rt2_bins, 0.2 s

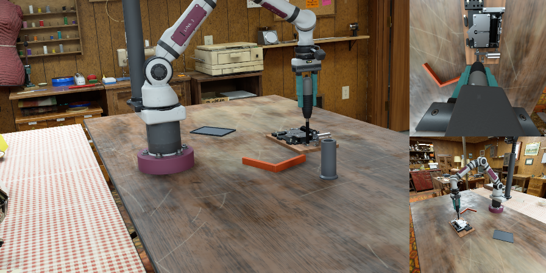R 445 -68 150, 0 0 -100, 99 -10 0, 32. Camera -315 -1402 450, 29 92 -25, 95 -32 -7

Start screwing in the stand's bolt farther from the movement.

0 128 128 127 128 128 128 254
